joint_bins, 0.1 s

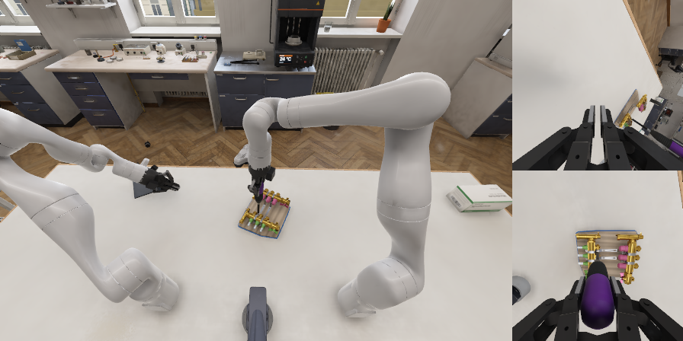R joints 20 30 -40 89 20 69 1, 379 4 233, 0 1 -100, 91 -41 0, 35. L joints -52 49 -23 101 -29 55 30, 482 405 95, 14 -68 -72, 37 -63 68, 7. Camera -81 2 826, 68 2 -73, 3 -100 0

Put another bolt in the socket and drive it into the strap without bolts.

128 128 128 128 128 128 128 0 133 126 136 124 127 130 109 26
